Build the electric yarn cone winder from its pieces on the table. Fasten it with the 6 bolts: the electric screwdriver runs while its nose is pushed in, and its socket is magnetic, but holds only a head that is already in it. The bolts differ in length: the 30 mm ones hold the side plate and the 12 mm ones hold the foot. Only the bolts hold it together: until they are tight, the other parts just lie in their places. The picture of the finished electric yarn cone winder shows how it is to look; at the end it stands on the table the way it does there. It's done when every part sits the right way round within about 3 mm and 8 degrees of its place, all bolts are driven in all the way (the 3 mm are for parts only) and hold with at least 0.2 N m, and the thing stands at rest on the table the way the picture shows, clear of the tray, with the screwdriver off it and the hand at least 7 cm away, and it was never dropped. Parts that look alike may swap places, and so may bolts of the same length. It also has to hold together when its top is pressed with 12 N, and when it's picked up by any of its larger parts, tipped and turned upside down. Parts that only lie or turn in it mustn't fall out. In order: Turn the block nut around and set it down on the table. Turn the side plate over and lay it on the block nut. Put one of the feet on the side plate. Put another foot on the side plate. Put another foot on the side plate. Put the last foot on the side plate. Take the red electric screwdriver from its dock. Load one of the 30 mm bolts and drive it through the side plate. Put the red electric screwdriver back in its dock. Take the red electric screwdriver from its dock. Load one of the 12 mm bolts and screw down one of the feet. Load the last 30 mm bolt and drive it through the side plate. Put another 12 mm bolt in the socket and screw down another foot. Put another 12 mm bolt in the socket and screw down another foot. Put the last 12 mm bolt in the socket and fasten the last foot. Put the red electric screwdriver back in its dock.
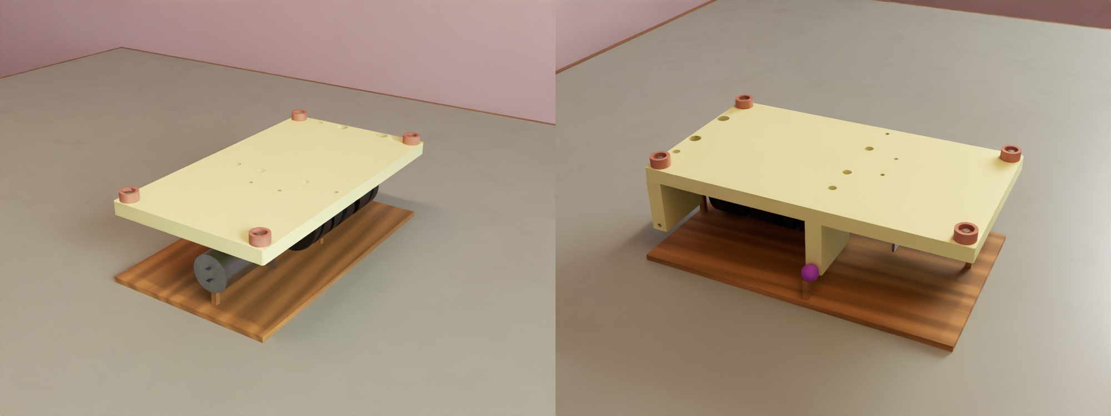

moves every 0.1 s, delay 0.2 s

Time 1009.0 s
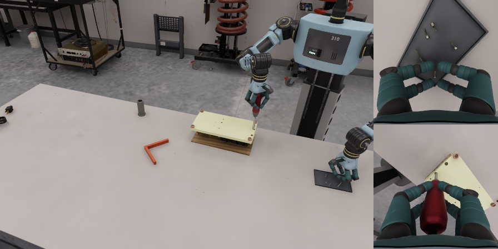C536 R581675527505600498409504458006t519488628i519510627m481510628r481488628e580649598 L668730464497600499469500595004t519510609i519490609m481490609r481510609e736646492

Ri502491496m502492497r502511495
R500502501i502490496m502492497r502511495
R500501502i502490495m502492496r502511495
R501500502i502490495m502492496r502511495
Ri502490496m502492496r502511495
Ri502491496m502492496r502511495
R501501501i502491496m502492497r502511495
R501502501i502491496m502492497r502511495
Ri502491496m502492497r502511495
R501501502i502491496m502492497r502511495
R500500501i502491496m502492496r502511495
Ri502491496m502492496r502511495
R500501500i502491496m502492497r502511495
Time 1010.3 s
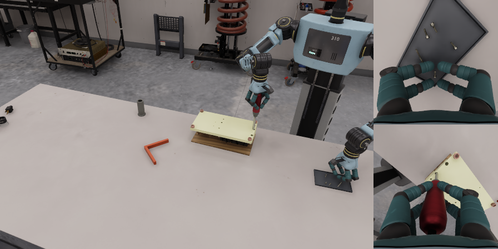C536 R582675527505600498409504458007t519488628i519510627m481510628r481488628e580649599 L668730464497600499469500595004t519510609i519490609m481490609r481510609e736646492

Ri502491496m502492497r502511495
Ri502491496m502492497r502511495
Ri502490496m502492497r502511495
R501500501i502490496m502492497r502511495
R500500501i502491496m502492497r502511495
Ri502490495m502492496r502511495
Ri502490495m502492496r502511495
R500502502i502490495m502492496r502511495
Ri502491496m502492497r502511495
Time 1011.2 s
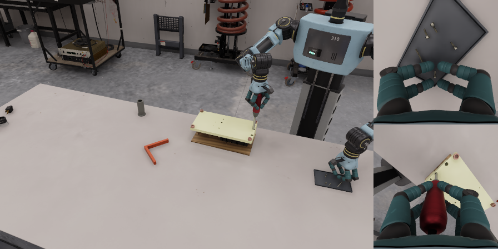C536 R582675527505600498409504458007t519488628i519510627m481510628r481488628e580649598 L668730464497600499469500595004t519510609i519490609m481490609r481510609e736646492

R500502501i502491496m502493497r502511495
R499500500i502491496m502493497r502511495
Ri502491496m502492497r502511495
R500501501i502490496m502492497r502511495
Ri502490496m502492497r502511495
R500502502i502490496m502492497r502511495
Ri502490495m502492497r502511495
R499500501i502490495m502492497r502511495
Ri502490495m502492496r502511495
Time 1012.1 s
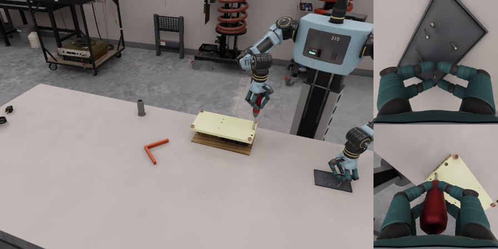C536 R582675526505600498409504458007t519488628i519510627m481510628r481488628e580649598 L668730464497600499469500595004t519510609i519490609m481490609r481510609e736646492

R499500501i502490496m502492497r502511495
R499501502i502490496m502492497r502511495
Ri502490496m502492497r502511495
R500502502i502490495m502492496r502511495
Ri502490495m502492496r502511495
R499501502i502490495m502492496r502511495
R498500502i502491496m502493497r502511495
Ri502491496m502493497r502511495
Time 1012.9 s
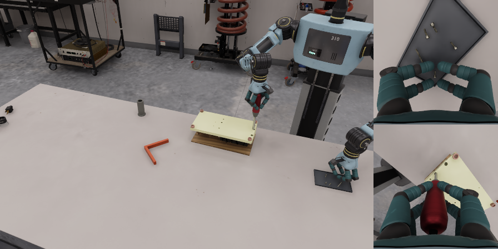C536 R581675526505600498409504458007t519488628i519510627m481510628r481488628e580649598 L668730464497600499469500595004t519510609i519490609m481490609r481510609e736646492

R498499502i502490496m502492497r502511495
R499499503i502490496m502492497r502511495
R500499503i502490495m502492496r502511495
R501498504i502490495m502492496r502511495
R502499503i502490495m502492496r502511495
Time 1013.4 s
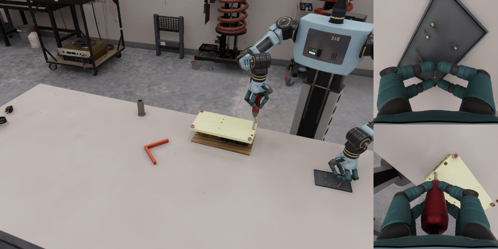C536 R581674527505600498409504458007t519488628i519511628m481511628r481488628e580649598 L668730464497600499469500595004t519510609i519490609m481490609r481510609e736646492

R501500503i502490495m502492496r502511495
R501501502i502490495m502492496r502511495
Ri502490496m502492497r502511495
R500501501i502491496m502492497r502511495
R499501500i502491496m502492497r502511495
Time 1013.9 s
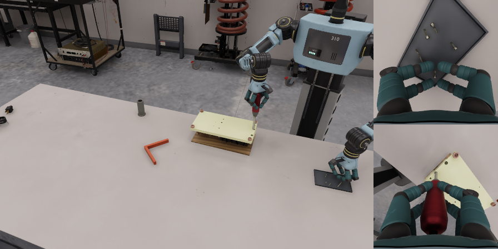C536 R581674527505600498409504458006t519488628i519510627m481510628r481488628e580649599 L668730464497600499469500595004t519510609i519490609m481490609r481510609e736646492

R499501501i502490496m502492496r502511495
R501499502i502490496m502492496r502511495
Ri502490496m502492496r502511495
R502499503i502490495m502492496r502511495
R502498502i502490495m502492496r502511495
R502499502i502490495m502492496r502511495
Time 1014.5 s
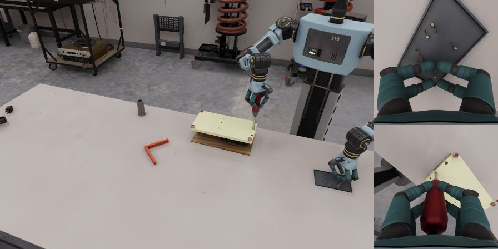C536 R581674527505600498409504458007t519488628i519510627m481510628r481488628e580649599 L668730464497600499469500595004t519510609i519490609m481490609r481510609e736646492

R501500502i502490496m502492497r502511495
R501501502i502490496m502492497r502511495
R500501502i502490496m502492497r502511495
Ri502490496m502492496r502511495
R499502501i502490496m502492496r502511495
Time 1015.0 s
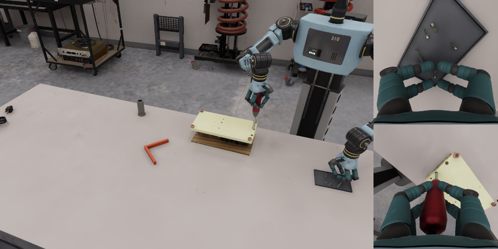C536 R582674527505600498409504458007t519488628i519510627m481510628r481488628e580649599 L668730464497600499469500595004t519510609i519490609m481490609r481510609e736646492

R500501500i502491496m502492496r502511495
R501499500i502491496m502492497r502511495
R501500502i502491496m502492497r502511495
Ri502490496m502492497r502511495
R500501503i502490496m502492497r502511495
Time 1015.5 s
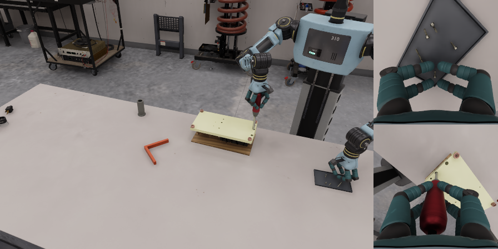C536 R582674527505600498409504458007t519488628i519510627m481510628r481488628e580649599 L668730464497600499469500595004t519510609i519490609m481490609r481510609e736646492

R500502502i502490496m502492496r502511495
Ri502491496m502492496r502511495
R500502501i502491496m502492496r502511495
R501501500i502491496m502492497r502511495
R501500500i502491496m502492497r502511495
Ri502491496m502492497r502511495
R500501501i502491496m502492497r502511495
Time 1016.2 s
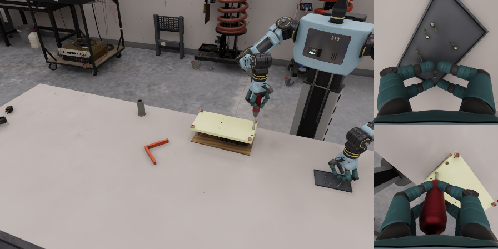C536 R582675527505600498409504458007t519488628i519510627m481510628r481488628e580650599 L668730464497600499469500595004t519510609i519490609m481490609r481510609e736646492

Ri502491496m502492497r502511495
R500502502i502491496m502492497r502511495
R501501501i502491496m502492497r502511495
R501500500i502491496m502492497r502511495
Ri502491496m502492497r502511495
Ri502490496m502492497r502511495
R500501501i502490496m502492497r502511495
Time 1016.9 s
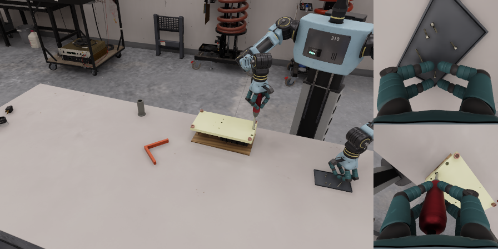C536 R582675527505600498409504458007t519488628i519510627m481510628r481488628e580649598 L668730464497600499469500595004t519510609i519490609m481490609r481510609e736646492

R500502501i502490496m502492497r502511495
Ri502490496m502492497r502511495
R500501500i502490496m502492497r502511495
R501500500i502490496m502492497r502511495
Ri502490496m502492497r502511495
R500501501i502490496m502492497r502511495
Ri502490496m502492497r502511495
R500502502i502490496m502492497r502511495
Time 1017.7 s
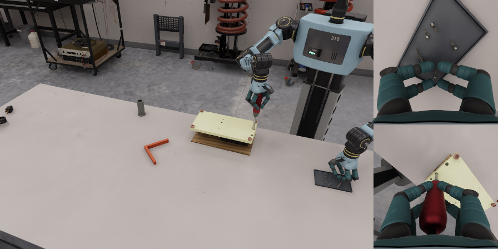C536 R582675527505600499409504458007t519488628i519510628m481510628r481488628e580649598 L668730464497600499469500595004t519510609i519490609m481490609r481510609e736646492

R500501501i502490496m502492497r502511495
R500500500i502490496m502492497r502511495
R499499500i502490496m502492497r502511495
R499500501i502490495m502492497r502511495
R499502502i502490495m502492497r502511495
Ri502490495m502492497r502511495
R500503502i502490496m502493497r502511495
R500502501i502490496m502493497r502511495
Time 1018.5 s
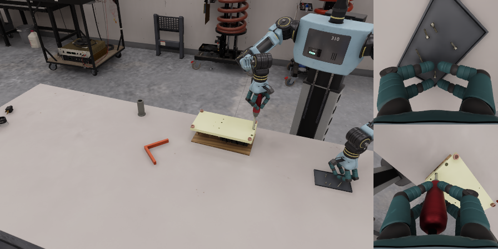C536 R582675526505600499409504458007t519487628i519510627m481510628r481488628e580649598 L668730464497600499469500595004t519510609i519490609m481490609r481510609e736646492

R499500500i502491496m502493497r502511495
Ri502490495m502493497r502511495
R499501501i502490495m502493497r502511495
Ri502490495m503492497r502511495
Ri502490495m503492497r502511495
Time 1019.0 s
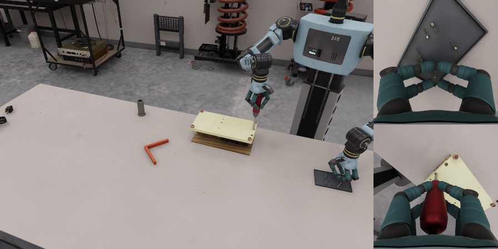C536 R582675526505600499409504458007t519488628i519510627m481510628r481488628e580649598 L668730464497600499469500595004t519510609i519490609m481490609r481510609e736646492

Ri502490495m503493497r502511495
R499501501i502490495m503493497r502511495
R498500500i502490495m503493497r502511495
Ri502490495m503493497r502511495
R498499502i502490495m503492497r502511495
Ri502490495m503492497r502511495
R499499502i502490495m503492497r502511495
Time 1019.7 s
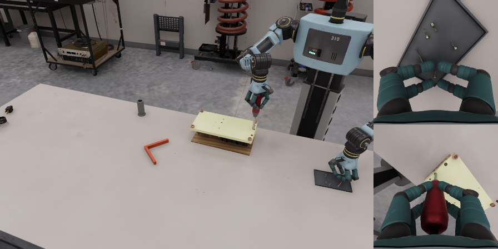C536 R581674526505600499409504458007t519488628i519510627m481510628r481488628e580649598 L668730464497600499469500595004t519510609i519490609m481490609r481510609e736646492

R499498502i502490495m503492496r502511495
R499498503i502490495m503492496r502511495
R500498503i502490495m503492496r502511495
R501497504i502490495m503492496r502511495
R501498504i502490495m503492496r502511495
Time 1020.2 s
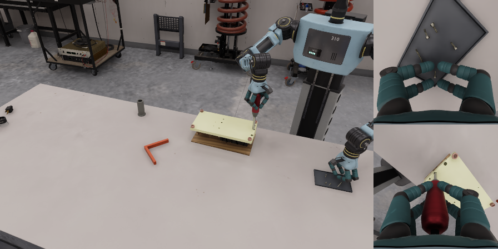C536 R581674526505600499409504458007t519488628i519511627m481511628r481488628e580649598 L668730464497600499469500595004t519510609i519490609m481490609r481510609e736646492

R500499503i502490495m503492496r502511495
R500501502i502490495m503492496r502511495
R500502501i502490495m503492496r502511495
R500503501i502490495m503492496r502511495
Ri502490495m503492496r502511495
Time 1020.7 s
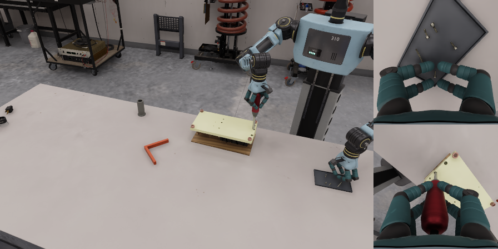C536 R581674527505600498409504458007t519488628i519510627m481510628r481488628e580649599 L668730464497600499469500595004t519510609i519490609m481490609r481510609e736646492

Ri502490496m503492497r502511495
Ri502490496m503492497r502511495
R501500502i502490496m503492497r502511495
Ri502490495m503492496r502511495
R500501502i502490495m503492496r502511495
Ri502490495m503492496r502511495
R500502502i502490496m503492497r502511496
Ri502490496m502492497r502511495
R501501502i502490496m502492497r502511495
R500500502i502490495m503492496r502511495
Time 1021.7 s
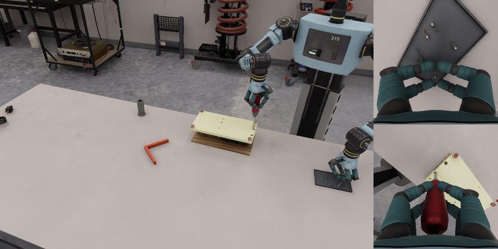C536 R581675527505600498409504458007t519488628i519511627m481511628r481489628e580649599 L668730464497600499469500595004t519510609i519490609m481490609r481510609e736646492

Ri502490495m503492496r502511495
R500501502i502490495m503492496r502511495
Ri502490496m502492496r502511495
Ri502491496m502492496r502511495
Ri502491496m502492496r502511495
R502500502i502490496m502492497r502511495
R503500503i502490496m502492497r502511495
R502500502i502490496m502492497r502511495
R502499501i502490496m502492496r502511495
R502499501i502490496m502492496r502511495
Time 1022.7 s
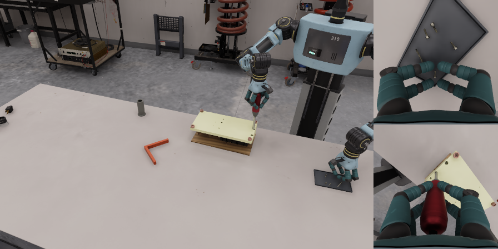C536 R581674528505600498409504458007t519488628i519511627m481511628r481489628e580650599 L668730464497600499469500595004t519510609i519490609m481490609r481510609e736646492

Ri502490496m502492496r502511495
Ri502490495m502492496r502511495
Ri502490495m502492496r502511495
Ri502490496m502492497r502511495
Ri502491496m502492497r502511495
Ri502491496m502492497r502511495
Ri502490496m502492497r502511495
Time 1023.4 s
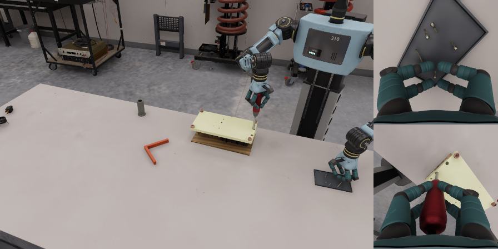C536 R582674527505600498409504458007t519488628i519511627m481511628r481488628e580650599 L668730464497600499469500595004t519510609i519490609m481490609r481510609e736646492

Ri502490495m502492496r502511495
Ri502490495m502492496r502511495
Ri502490495m502492496r502511495
Ri502491496m502492497r502511495
Ri502491496m502492497r502511495
Ri502491496m502492497r502511495
Ri502490496m502492496r502511495
Ri502490496m503492496r502511495
Ri502490496m503492496r502511495
Ri502490496m502492497r502511495
Ri502490496m502492497r502511495
Ri502490496m502492497r502511495
Ri502490496m503492497r502511495
Ri502490495m503492496r502511495
Ri502490495m503492496r502511495
Ri502490495m503492496r502511495
Ri502491496m502492497r502511495
Ri502491496m502492497r502511495
Ri502491496m502492497r502511495
Ri502490496m503492496r502511495
Ri502490496m503492496r502511495
Ri502490496m503492496r502511495
Ri502490496m502492497r502511495
R500498502i502490496m502492497r502511495e497496501
Ri502490496m502492497r502511495
Ri502490496m503492497r502511495
Ri502490496m503492497r502511495
R501498501i502490496m503492496r502511495
Ri502490496m503492496r502511495
Ri502490495m503492496r502511495
Ri502490496m503492497r502511495
Ri502490496m503492497r502511495
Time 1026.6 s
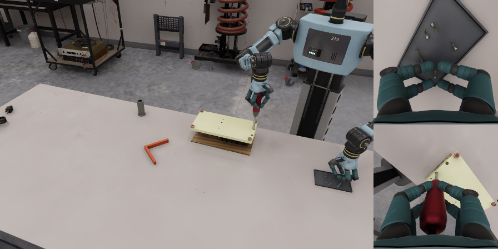C536 R582674527505600498409504458007t519487628i519510628m481510628r481488628e579649599 L668730464497600499469500595004t519510609i519490609m481490609r481510609e736646492

Ri502490496m503492497r502511495
Ri502490495m503492496r502511495
Ri502490495m503492496r502511495
Ri502490495m503492496r502511495
Ri502490496m503492497r502511495
Ri502490496m503492497r502511495
Ri502490496m503492497r502511495
Ri502490495m503492496r502511495
Ri502490495m503492496r502511495
Ri502490495m503492496r502511495
Ri502490496m503492497r502511495
Ri502490496m503492497r502511495
Ri502490496m503492497r502511495
Ri502490495m503492496r502511495
Ri502490495m503492496r502511495
Ri502490495m503492496r502511495
Ri502490496m503492497r502511495
Ri502490496m503492497r502511495
Ri502490496m503492497r502511495
Ri502490495m503492496r502511495
Ri502490495m503492496r502511495
Ri502490495m503492496r502511495
Ri502490496m503492497r502511495
Ri502490496m503492497r502511495
Ri502490496m503492497r502511495
Ri502490495m503492496r502511495
Ri502490495m503492496r502511495
Ri502490495m503492496r502511495
Ri502490496m503492497r502511495
Ri502490496m503492497r502511495
R500499502i502490496m503492497r502511495
R500501502i502490495m503492496r502511495
R500504502i502490495m503492496r502511495
R500506502i502490495m503492496r502511495
R499508502i502491496m503492497r502511495
R499507501i502491496m503493497r502511495
Ri502491496m503493497r502511495
R500505500i502491496m503493497r502511495
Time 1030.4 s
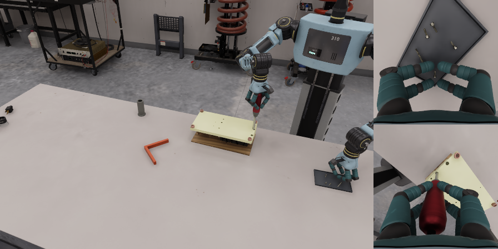C536 R582675527505600498409504458006t519487628i519510627m481510628r481488628e579649599 L668730464497600499469500595004t519510609i519490609m481490609r481510609e736646492

Ri502491496m503492497r502511495
R501505501i502491496m503492497r502511495
R501506502i502491496m503492497r502511495
Ri502491496m503492497r502511495
R501506503i502491496m503492497r502511495
R500506503i502491496m503492496r502511495
